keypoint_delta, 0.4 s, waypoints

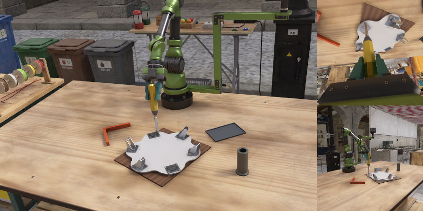R -83 587 1234, -16 82 -56, 96 0 -28, 34. Camera 783, -5 45 89, 100 10 0

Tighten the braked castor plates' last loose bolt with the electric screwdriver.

R500503500533500490468500509
